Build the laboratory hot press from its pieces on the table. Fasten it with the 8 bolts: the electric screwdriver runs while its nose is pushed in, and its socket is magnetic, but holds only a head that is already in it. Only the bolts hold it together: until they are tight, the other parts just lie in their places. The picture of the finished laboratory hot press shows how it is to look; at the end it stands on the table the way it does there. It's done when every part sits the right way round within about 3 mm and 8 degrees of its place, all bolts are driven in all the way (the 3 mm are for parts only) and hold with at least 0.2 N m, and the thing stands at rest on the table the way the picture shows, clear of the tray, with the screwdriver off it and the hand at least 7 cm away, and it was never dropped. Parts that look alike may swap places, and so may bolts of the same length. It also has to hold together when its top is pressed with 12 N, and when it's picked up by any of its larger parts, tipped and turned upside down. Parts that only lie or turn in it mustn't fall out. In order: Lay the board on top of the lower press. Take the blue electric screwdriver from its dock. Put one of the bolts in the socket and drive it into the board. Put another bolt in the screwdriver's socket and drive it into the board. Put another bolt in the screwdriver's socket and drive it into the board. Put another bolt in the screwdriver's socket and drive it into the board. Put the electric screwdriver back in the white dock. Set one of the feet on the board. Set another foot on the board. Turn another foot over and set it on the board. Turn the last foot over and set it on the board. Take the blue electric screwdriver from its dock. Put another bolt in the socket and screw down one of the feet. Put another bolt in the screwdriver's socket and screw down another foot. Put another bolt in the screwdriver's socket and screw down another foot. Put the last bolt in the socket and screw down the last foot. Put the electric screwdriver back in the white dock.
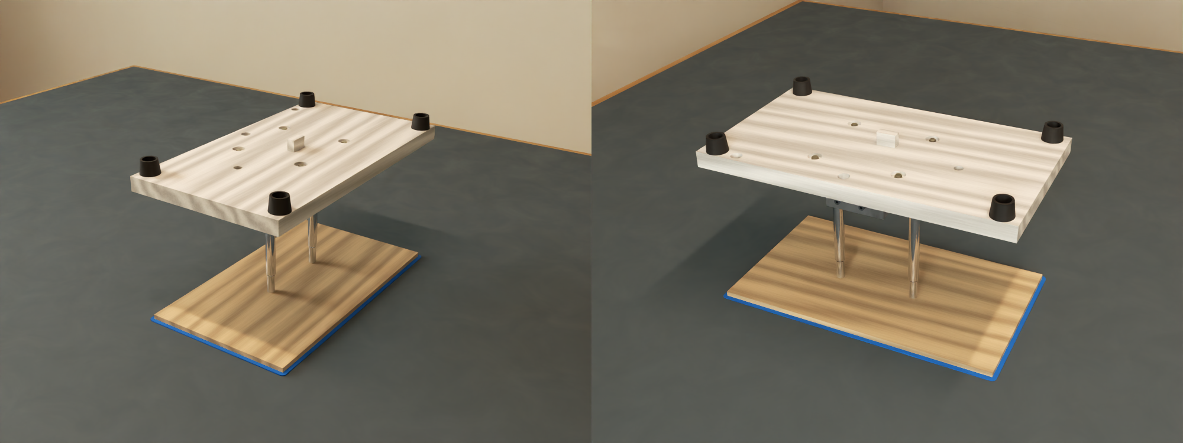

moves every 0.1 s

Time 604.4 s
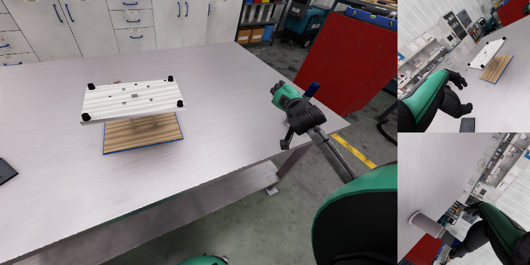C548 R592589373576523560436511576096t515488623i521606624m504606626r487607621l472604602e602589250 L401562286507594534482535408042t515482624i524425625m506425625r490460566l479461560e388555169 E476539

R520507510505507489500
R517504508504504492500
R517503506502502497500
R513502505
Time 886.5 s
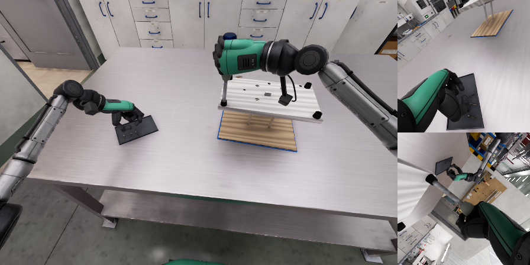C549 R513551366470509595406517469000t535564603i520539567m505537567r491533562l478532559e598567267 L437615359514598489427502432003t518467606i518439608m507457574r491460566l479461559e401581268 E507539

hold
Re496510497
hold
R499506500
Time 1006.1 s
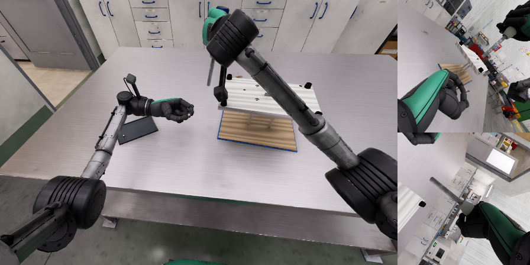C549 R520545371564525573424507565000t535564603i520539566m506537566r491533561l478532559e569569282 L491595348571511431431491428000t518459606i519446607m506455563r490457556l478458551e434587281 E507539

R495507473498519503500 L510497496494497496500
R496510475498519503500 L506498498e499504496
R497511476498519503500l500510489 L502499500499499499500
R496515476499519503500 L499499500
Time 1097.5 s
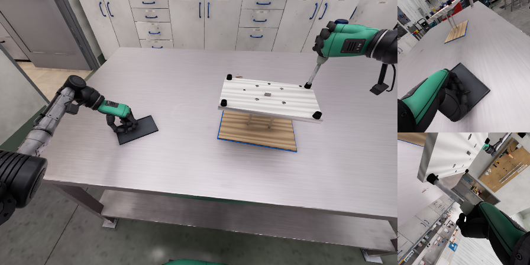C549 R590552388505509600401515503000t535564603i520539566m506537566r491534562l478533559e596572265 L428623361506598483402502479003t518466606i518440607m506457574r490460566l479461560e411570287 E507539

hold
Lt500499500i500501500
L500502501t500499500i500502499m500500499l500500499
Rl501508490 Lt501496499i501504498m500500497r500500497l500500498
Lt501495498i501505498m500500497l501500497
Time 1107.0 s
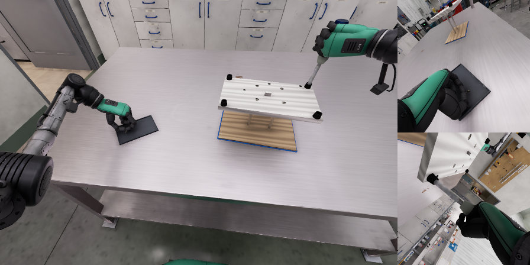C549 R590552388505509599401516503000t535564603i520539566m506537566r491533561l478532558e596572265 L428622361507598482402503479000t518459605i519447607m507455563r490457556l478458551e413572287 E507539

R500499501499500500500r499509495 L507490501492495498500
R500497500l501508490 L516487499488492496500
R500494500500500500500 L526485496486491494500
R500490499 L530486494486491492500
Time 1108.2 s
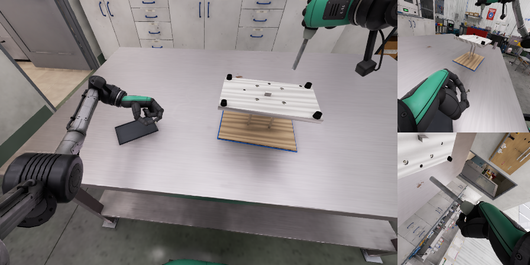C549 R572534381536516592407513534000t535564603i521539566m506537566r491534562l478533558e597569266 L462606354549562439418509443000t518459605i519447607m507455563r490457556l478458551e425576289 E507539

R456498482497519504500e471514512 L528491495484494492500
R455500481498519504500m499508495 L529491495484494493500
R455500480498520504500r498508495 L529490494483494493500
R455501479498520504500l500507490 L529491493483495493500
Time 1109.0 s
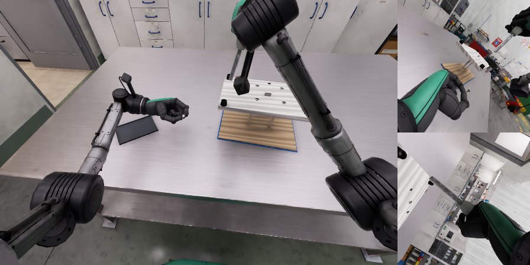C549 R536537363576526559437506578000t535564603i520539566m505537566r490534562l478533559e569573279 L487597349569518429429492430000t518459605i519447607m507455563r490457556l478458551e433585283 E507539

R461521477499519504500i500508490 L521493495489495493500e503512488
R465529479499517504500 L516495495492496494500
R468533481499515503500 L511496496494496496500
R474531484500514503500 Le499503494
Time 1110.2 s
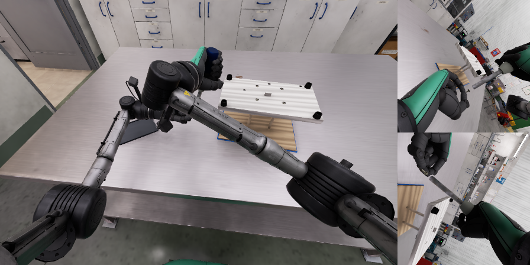C549 R517560350590532529468503595000t535564603i520539566m505537566r491534562l478533559e552572282 L493594348574505433433490426000t518459605i519447607m507455563r490457556l478458551e434589278 E507539

hold
R500500499500500501500
hold
Ri500508491
hold
hold
hold
hold
Rr498508495
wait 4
Rr500508494l501507489
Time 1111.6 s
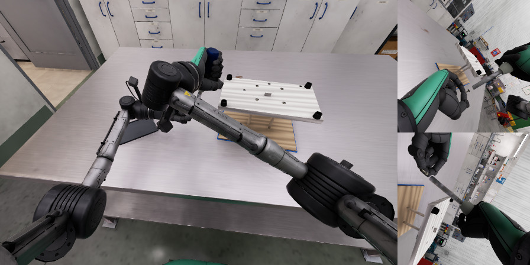C549 R517560350590532529468503595000t535564603i520539566m505537566r490534562l478533559e552572281 L493594347574505433433490426000t518459605i519447607m507455563r490457556l478458551e434589278 E507539

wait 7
Rl500508490
hold
hold
hold
Rm500508495
hold
Rr499509495
hold
hold
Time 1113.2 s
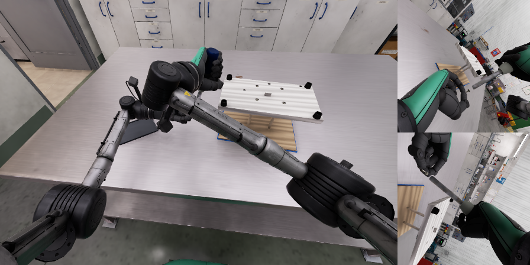C549 R517560350590532529468503595000t535564603i520539566m506537566r491534562l478532558e552572281 L493594347574505433433490426000t518459605i519447607m507455563r490457556l478458551e434589278 E507539

R499501500
R497504500i500507490
R497505499
R498503499
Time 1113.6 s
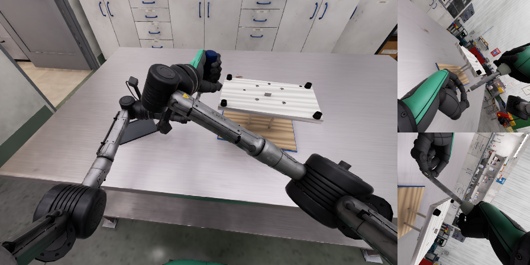C549 R516562350590532529468503595000t535564603i520539566m506537566r491534562l478532558e552573281 L493594348574505433433490426000t518459605i519447607m507455563r490457556l478458551e434589278 E507539

R499502499
hold
R499500500500499501500
R500500501501497501500
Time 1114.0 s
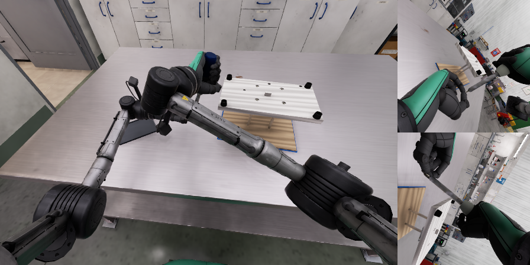C549 R516563350590532530468503595000t535564603i520539566m506537566r491534562l478532558e552573281 L493594348574505433433490426000t518459605i519447607m507455563r490457556l478458551e434589278 E507539

R500500501501495500500r498508494
R500499502502493500500
R499499503503491500500
R498499504503488500500
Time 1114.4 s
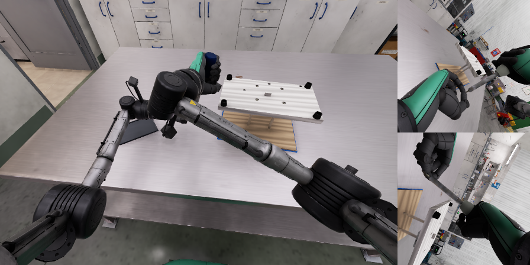C549 R515563351587531539459500591000t535564603i520539566m506537566r490533562l478532558e556575280 L493594348574505433433490426000t518459605i519447607m507455563r490457556l478458551e434589278 E507539

R498499505503486500500
R498498506504485500500r499509495l501508491
R497499506504484500500
R497499505504483500500r500509495 Lt500495497i501504498
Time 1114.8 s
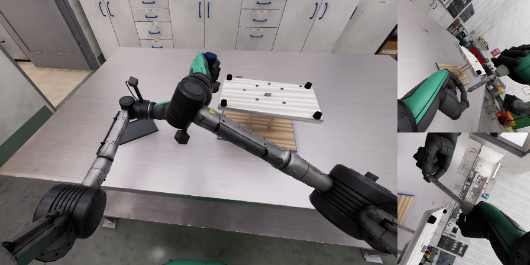C549 R514562355576527559440496580000t535564603i520539566m506537566r490534562l478533559e564577277 L493594348574505433433490426000t518460605i519447607m507455563r490457556l478458551e434589278 E507539

R497499505505483500500
R496498505505483499500
R496498505504483499500i501508491e527496494
R495498505504483500500r499508494
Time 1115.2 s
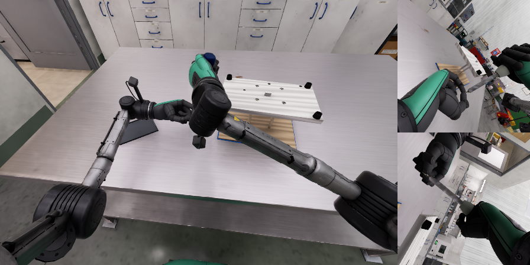C549 R511562358559522577422492562000t535564603i520539566m506537566r491534562l478533559e575577274 L493594347574505433433490426000t518459605i519447607m507455563r490457556l478458551e434589278 E507539

R495498504504483500500l500507490
R495498504505483500500
R495498503505482500500
R494498503504482499500
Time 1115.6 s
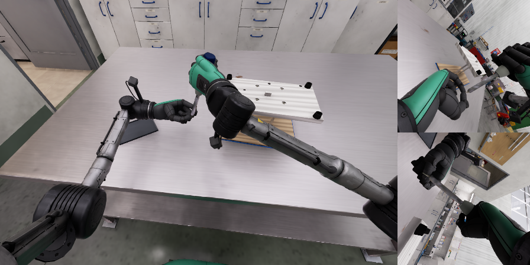C549 R508561360538516591409490540000t535564603i520539566m506537566r491534562l478533559e585575271 L493594347574505433433490426000t517459605i519447607m507455563r490457556l478458551e434589278 E507539

R494497503504483499500
R494498503504484500500
R495498502504485500500i500508491
R495498501503486500500 Lt502495498
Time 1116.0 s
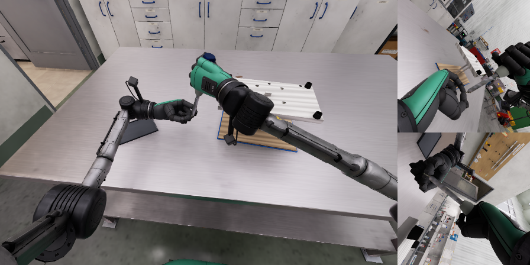C549 R505560361516509598402489517000t535564603i520539566m506537566r491534562l478532559e592571268 L493594347574505433433490426000t517459605i519447607m507455563r490457556l478458551e434589278 E507539

R496498500503489500500
R497499500502492500500
R497499500501494500500
R498499500500496500500
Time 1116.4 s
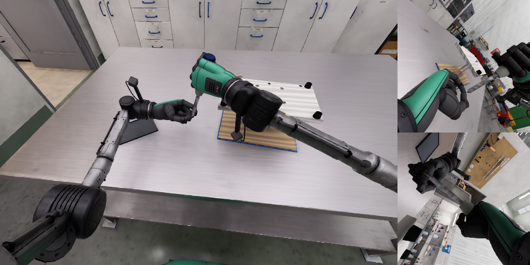C549 R503560362503506600401489503000t535564603i520539566m506537566r491534562l478533559e595569267 L493594347574505433433490426000t518459606i519447607m507455563r490457556l478458551e434589278 E507539

R499499499500497500500
R499499499m499508495
hold
hold
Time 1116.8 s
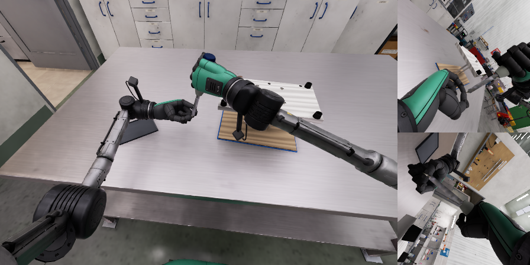C549 R502559362500505600401490500000t535564603i520539566m505537566r491534562l478533559e596568267 L493594347574505433433490426000t518459606i519447607m507455563r490457556l478458551e434589278 E507539

hold
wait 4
Lt502495497
hold
Li500504498
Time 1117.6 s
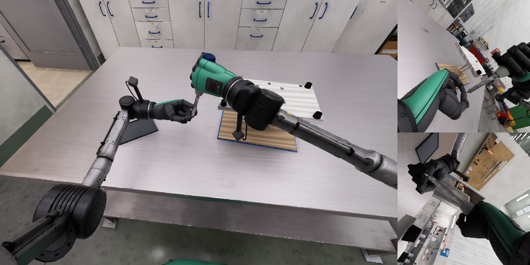C549 R502559362500505600401490500000t535564603i520539566m505537566r491534562l478533559e596568267 L493594347574505433433490426000t518459606i519447607m507455563r490457556l478458551e434589278 E507539

hold
Ri500508490r498508494
hold
hold
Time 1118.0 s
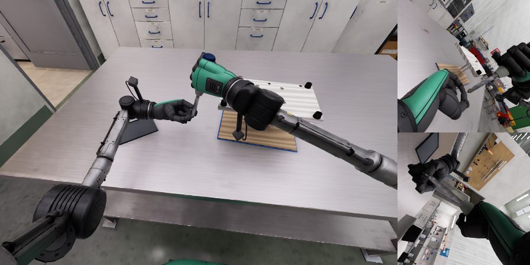C549 R502559362500505600401490500000t535564603i520539566m505537566r490534562l478533559e596568267 L493594347574505433433490426000t519460606i519447607m507455563r490457556l478458551e434589278 E507539

Rm500509495
hold
Rr499509495
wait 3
Rr500508494
Rl500507489
hold
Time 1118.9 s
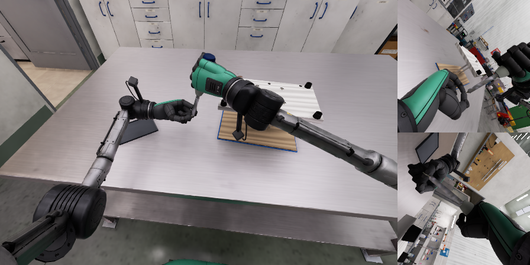C549 R502559362500505600401490500000t535564603i520539566m505537566r491534562l478532559e596568267 L493594347574505433433490426000t519460606i519447607m507455563r490457556l478458551e434589278 E507539

hold
hold
Rl501508490
Rm500508495
hold
hold
Rr498508495
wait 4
Ri500508491
hold
R500500500499501501500r499509495
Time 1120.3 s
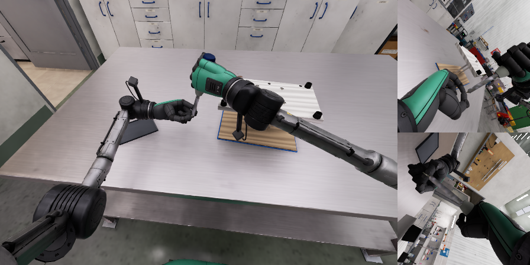C549 R502559362500505600401490500000t535564603i520539566m506537566r490534562l478532559e596568267 L493594347574505433433490426000t519460606i519447607m507455563r490457556l478458551e434589278 E507539

R501500500499503501500
R501500499498505501500
R502500499498507501500
R503500498497509501500
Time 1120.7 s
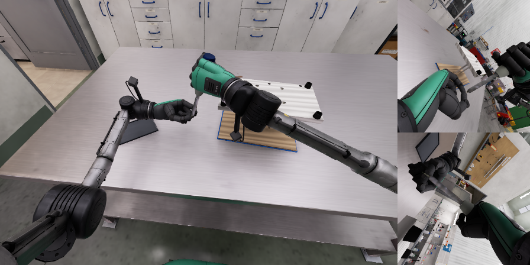C549 R503560362506506600401489507000t535564603i520539566m506537566r490534562l478532559e594570267 L493594347574505433433490426000t519459606i519447607m507455563r490457556l478458551e434589278 E507539

R504501498496511501500r500508494
R505501498496513501500
R505501497496515501500e486507506
R505501496495517501500
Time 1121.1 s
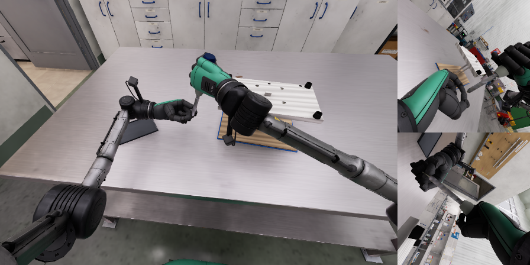C549 R506561361524511597404489525000t535564603i520539566m506537566r491534562l478532559e590573269 L493594347574505433433490426000t519459606i519447607m507455563r490457556l478458551e434590278 E507539

R505502496495518501500
R506502496495518502500i501508491l500507490
R506501495495518502500r499508495
R505501495495518501500
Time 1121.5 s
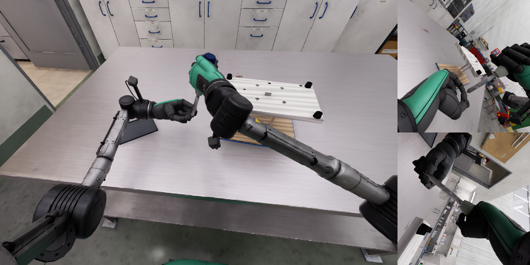C549 R510562359546518587413490548000t535564603i520539566m506537566r491534562l478532559e582576272 L493594347574505433433490426000t519459606i519447607m507455563r490457556l478458551e434589278 E507539

R504501495495518501500
R504501494495518502500m499509495r498508494 Lt500495497
R504501494495518502500
R504500494495518501500
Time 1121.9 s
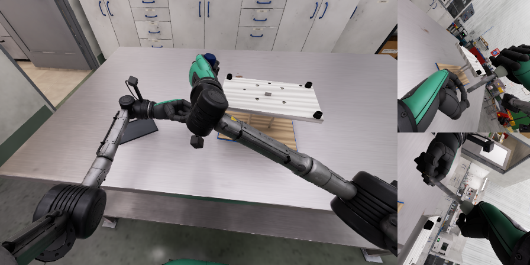C549 R512563357566524571428493569000t535564603i520539566m505537566r490534562l478532559e571578275 L493594347574505433433490426000t519459606i519447607m507455563r490457556l478458551e434589278 E507539

R503500493495518501500
R503500493495518502500
R503500493495518502500
R502500493496516501500i500508491
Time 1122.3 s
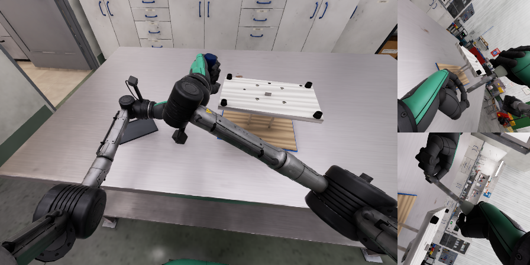C549 R514564353581529550448498585000t535564603i520539566m505537566r490534562l478532559e560577278 L493594347574505433433490426000t519459606i519447607m507455563r490457556l478458551e434589278 E507539

R501499493496514501500l500508490
R501499494497512501500
R501499496498510501500r499509495
R500500497498507501500
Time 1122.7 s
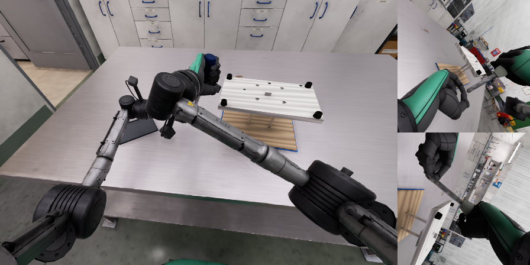C549 R515564351589531534463502593000t535564603i520539566m505537566r490534562l478532559e553575279 L493594347574505433433490426000t519459606i519447608m507455563r490457556l478458551e434589278 E507539

R500499498498505501500
R500499498m500508495l501508490
R500499499500501501500
hold
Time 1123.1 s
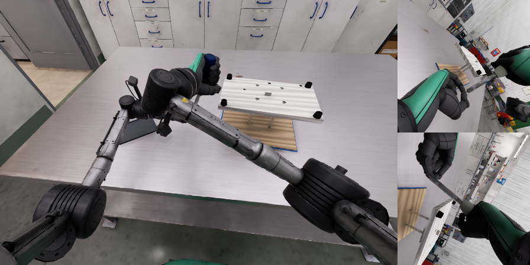C549 R515564350590532530468503595000t535564603i520539566m505537566r491534562l478532559e551575280 L493594347574505433433490426000t519459606i519447608m507455563r490457556l478458551e434589278 E507539

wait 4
Rr499508494
hold
hold
hold
Lt500495497
hold
Ri500507490l500508491
hold
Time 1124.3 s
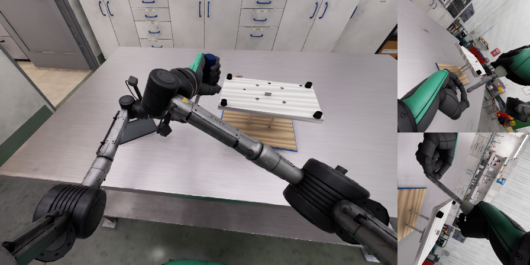C549 R515564350590532530468503595000t535564603i520539566m505537566r491534562l478533559e551575280 L493594347574505433433490426000t519459606i519447608m507455563r490457556l478458551e434589278 E507539

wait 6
Rl500507490
Rm500508494
hold
hold
hold
hold
